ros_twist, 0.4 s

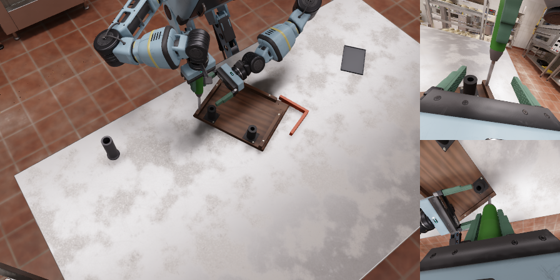R 422 -351 945, -3 1 -100, 2 -100 -1, 33. L 426 -304 868, 2 -98 -18, -100 -2 0, 100. Base. Camera 1085 -767 1961, -39 28 -88, 57 82 1

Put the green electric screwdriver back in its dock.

right_twist: {linear: {x: 0.003, y: 0.001, z: 0.084}, angular: {x: 0.00, y: 0.00, z: 0.00}}
right_gripper: {position: 0.000}
left_twist: {linear: {x: 0.000, y: 0.000, z: 0.000}, angular: {x: 0.00, y: 0.00, z: 0.00}}
left_gripper: {position: 0.100}
cmd_vel: {linear: {x: 0.000, y: 0.000}, angular: {z: 0.000}}
